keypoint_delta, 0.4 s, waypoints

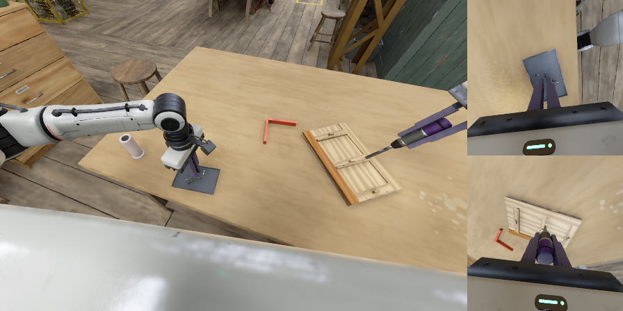R 512 383 308, -40 91 5, 33 19 -92, 29. L -129 497 261, 0 100 0, -36 0 -93, 8. Base. Camera 539, 0 84 55, 100 0 0

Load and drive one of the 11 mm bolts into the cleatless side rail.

R500499500510506473490495527 L499504501495500497505500503 B500500500
